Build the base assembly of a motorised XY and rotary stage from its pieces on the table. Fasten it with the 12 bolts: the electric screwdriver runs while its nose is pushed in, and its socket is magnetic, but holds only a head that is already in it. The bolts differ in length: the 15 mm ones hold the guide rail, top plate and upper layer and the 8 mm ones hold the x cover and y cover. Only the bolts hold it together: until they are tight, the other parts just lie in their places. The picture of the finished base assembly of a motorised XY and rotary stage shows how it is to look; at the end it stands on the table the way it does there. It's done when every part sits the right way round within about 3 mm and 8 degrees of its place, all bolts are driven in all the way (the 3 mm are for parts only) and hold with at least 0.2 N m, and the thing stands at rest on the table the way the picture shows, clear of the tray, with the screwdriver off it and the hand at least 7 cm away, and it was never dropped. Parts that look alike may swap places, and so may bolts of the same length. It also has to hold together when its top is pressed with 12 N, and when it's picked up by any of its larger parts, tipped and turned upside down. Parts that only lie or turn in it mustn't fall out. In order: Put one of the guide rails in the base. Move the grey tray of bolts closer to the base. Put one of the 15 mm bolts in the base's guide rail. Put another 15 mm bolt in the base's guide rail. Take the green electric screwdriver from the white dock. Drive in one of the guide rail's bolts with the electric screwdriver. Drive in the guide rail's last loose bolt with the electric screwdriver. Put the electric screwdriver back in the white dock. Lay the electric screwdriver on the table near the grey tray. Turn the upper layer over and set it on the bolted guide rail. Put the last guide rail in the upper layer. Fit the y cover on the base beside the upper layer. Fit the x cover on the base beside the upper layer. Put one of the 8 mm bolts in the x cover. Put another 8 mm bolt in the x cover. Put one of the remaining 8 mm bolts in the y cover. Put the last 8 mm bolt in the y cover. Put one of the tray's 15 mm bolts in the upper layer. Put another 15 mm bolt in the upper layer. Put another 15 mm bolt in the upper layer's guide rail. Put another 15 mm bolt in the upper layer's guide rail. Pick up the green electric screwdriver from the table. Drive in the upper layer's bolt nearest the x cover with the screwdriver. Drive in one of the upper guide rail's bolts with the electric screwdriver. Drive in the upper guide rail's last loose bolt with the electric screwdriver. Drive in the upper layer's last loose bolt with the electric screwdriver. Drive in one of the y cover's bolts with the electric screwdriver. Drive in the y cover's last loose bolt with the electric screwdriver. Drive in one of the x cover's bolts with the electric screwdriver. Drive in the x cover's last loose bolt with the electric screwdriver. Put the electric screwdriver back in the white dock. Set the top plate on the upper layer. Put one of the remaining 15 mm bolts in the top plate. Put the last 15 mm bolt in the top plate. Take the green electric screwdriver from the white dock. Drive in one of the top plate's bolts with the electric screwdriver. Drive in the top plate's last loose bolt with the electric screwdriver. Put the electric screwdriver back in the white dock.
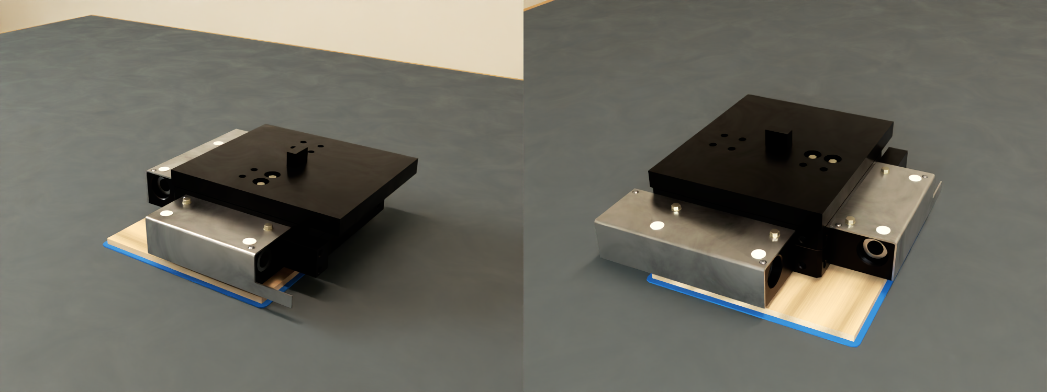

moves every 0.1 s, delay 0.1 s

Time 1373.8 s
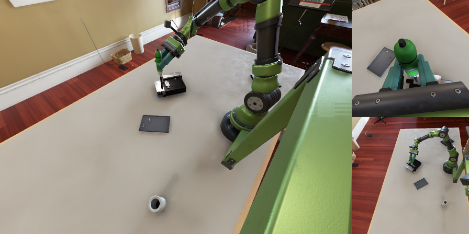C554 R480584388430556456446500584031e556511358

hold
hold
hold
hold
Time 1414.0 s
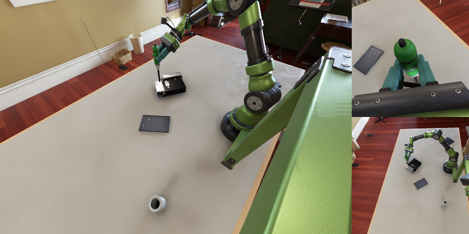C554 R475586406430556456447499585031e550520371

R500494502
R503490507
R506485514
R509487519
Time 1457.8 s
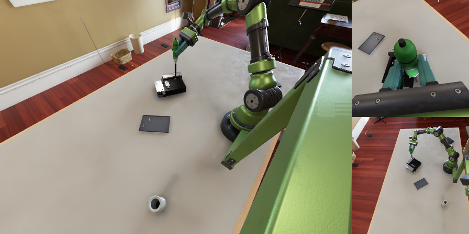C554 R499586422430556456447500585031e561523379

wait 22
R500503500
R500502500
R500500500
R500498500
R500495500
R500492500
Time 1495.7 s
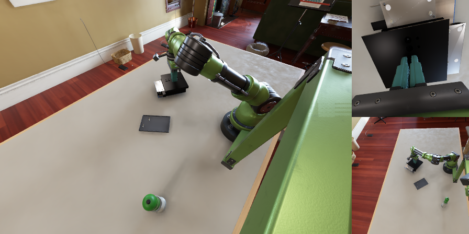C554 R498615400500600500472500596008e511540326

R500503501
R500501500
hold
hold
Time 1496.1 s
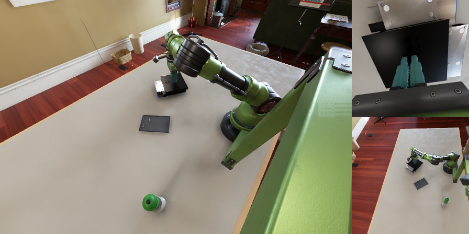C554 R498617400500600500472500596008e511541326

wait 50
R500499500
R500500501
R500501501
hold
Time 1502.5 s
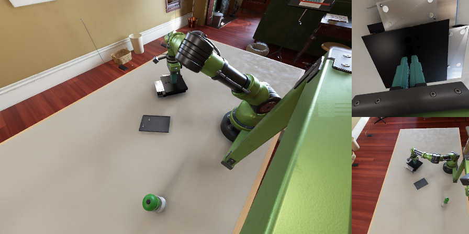C554 R498618401500600500472500596008e512539327

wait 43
R500501500500500500514
R500501500500500500512
hold
hold
hold
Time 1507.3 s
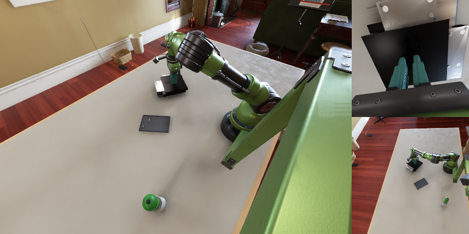C554 R498618401500600500472500596022e512539328

R500500500
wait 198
R500499500
R500497500
R500494500
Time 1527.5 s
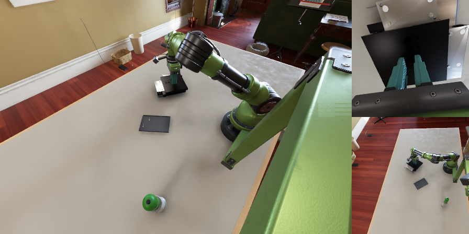C554 R498618401500600500472500596020e512539328

R500490499
R500486499
R499485500500498500500
R499486499501495500500
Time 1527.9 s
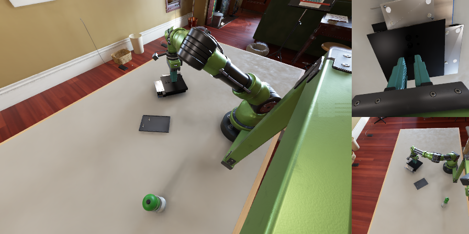C554 R498613400500600500471500596020e514536327

R498490496503491500500
R497494494503488499500
R497497493504485499500
R496499492505483499500
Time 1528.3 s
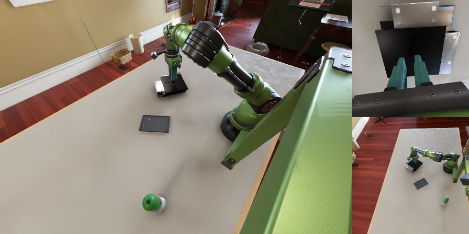C554 R497609399501600504457497590020e516533324

R496501492505482499500
R496501492504482498500
R496501492504483497500
R496502492504483497500e508492491
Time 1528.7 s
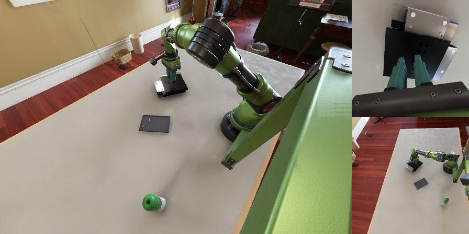C554 R495610395501599511434492575020e519530319

R496501492504483498500e514485496
R496501492505483497500e517482500
R495501492505482496500e517483502
R495501492504483496500e516485503
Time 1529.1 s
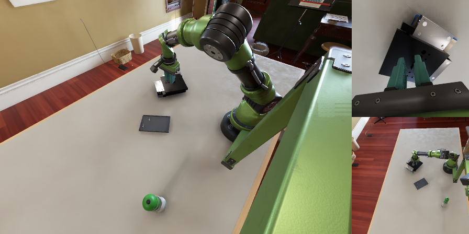C554 R493610391501598520414491551020e526523317

R496501492504483496500e515486504
R496501492505483496500e515487504
R496501492505483496500e513489505
R496502492504483495500e511491505
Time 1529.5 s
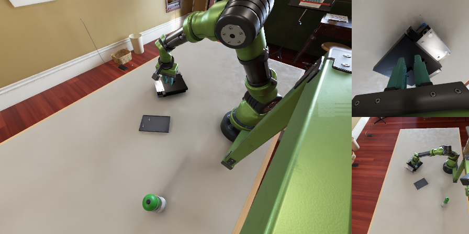C554 R491611388501596526405493529020e531519318

R496502492504483495500e509493506
R496502492504484494504e509493505
R496501492504484494500e507494505
R496501492504484494500e507495505
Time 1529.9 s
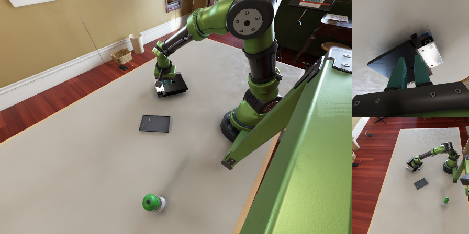C554 R489611384502594533400500504020e535515321

R496502492505484493500e506496505
R496502492505483493500e504497505
R496501492504484493500e503498504
R496501492504484493500
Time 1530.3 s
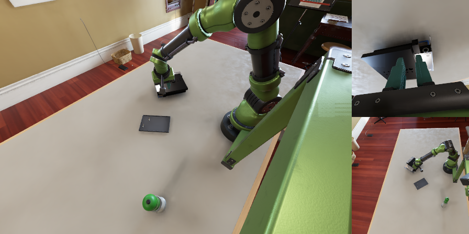C554 R487612381502592540403511478024e538513323

R495502493504484493500e501500502
R495502492504484492500
R496501492505485491500e499501500
R496502491505485491500
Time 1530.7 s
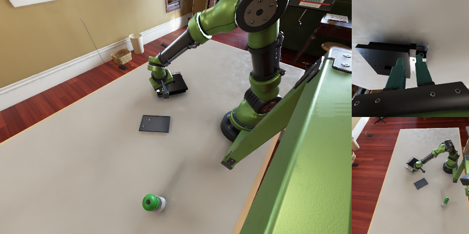C554 R485613377502589546413524457024e538513323

R496502492504485491500
R496502492504485491500e497502498
R496502492504485491500e498501502
R496502492504485490500
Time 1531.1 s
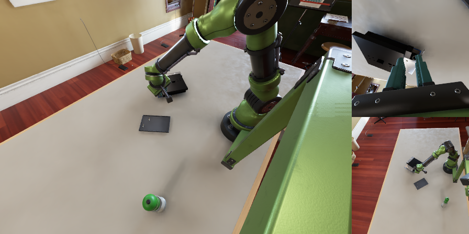C554 R483613373502585553430539441024e537514322

R496502492504485490500
R496502492504486490500e496503500
R496502492504486490500
R496502492504486490500
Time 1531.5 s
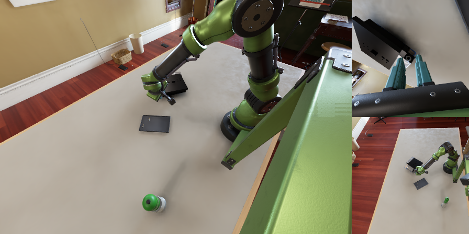C554 R481614370503581559451552430024e535515322

R496502491505486489500
R496502491505487488500e494505497
R495502492504487488500e494504503
R496502493504487489500
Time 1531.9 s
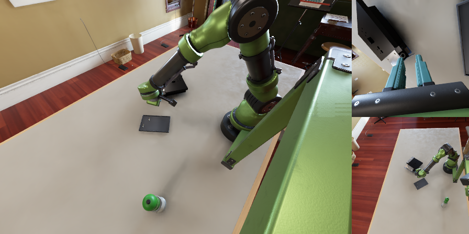C554 R479615366503576565477564426024e533517320

R496502492504487488500
R495502491504487488500
R496502492504487488500e493505501
R496501492504487487500
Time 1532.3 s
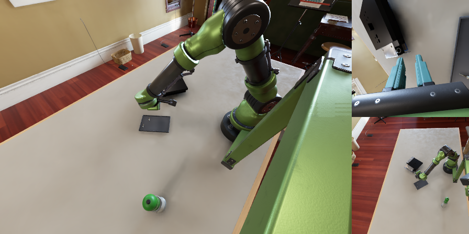C554 R477616362503571570504570429024e530519319

R496501492504488487500
R496502491504489487500
R496503492504489487500e492508497
R495503492504488487500e492507502
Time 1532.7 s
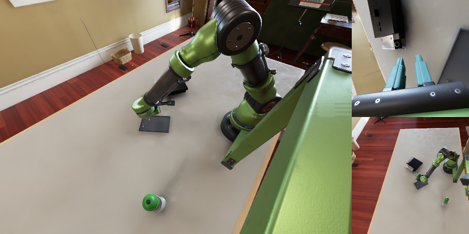C554 R476617359503566575531571436024e527522318

R496502492504489486500
R496502492504489486500
R495503491504489486500e491509499
R495502492505490486500
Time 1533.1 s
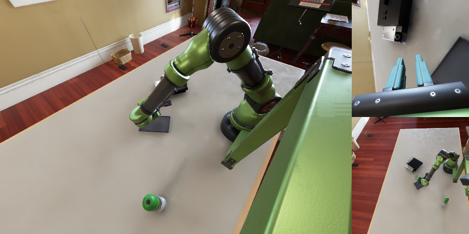C554 R474618355503560580556565449024e524525316

R496502492504490486500
R496502491504490485500e493509494
R495502491504490485500e491510499
R495503492504491485500
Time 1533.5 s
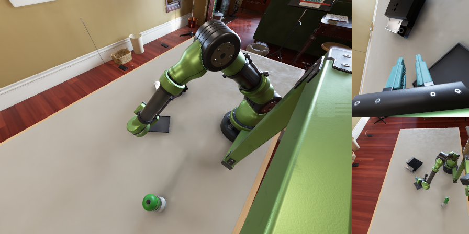C554 R472619351503554584576553463024e521529315

R495502492504491485500e492511497
R496502491504491485500e492511499
R497503492504492485500
R496503492504492484500e492512497
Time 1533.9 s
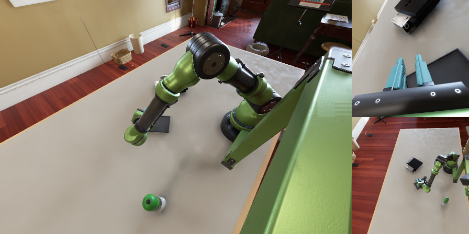C554 R470620347504548588591535477024e517534314

R496503491504492484500
R496504491504492485500e493512495
R496505492504493485500e493513497
R497507494503494487500
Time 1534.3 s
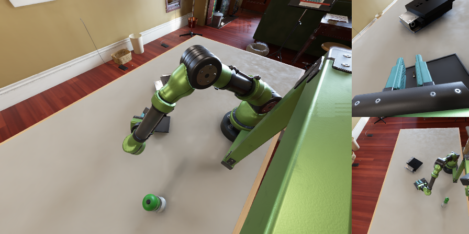C554 R468621344503541591599513490024e514539312

R497508496502496491500e494512497
R498508497502497494500
R499507499
R500505499
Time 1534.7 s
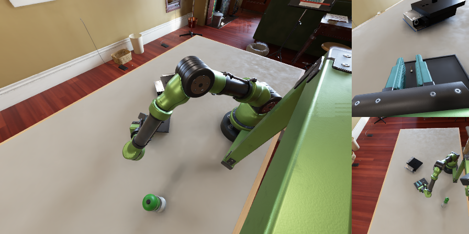C554 R467625342503537593600501496024e511544311

R500503500500500500500
hold
hold
hold
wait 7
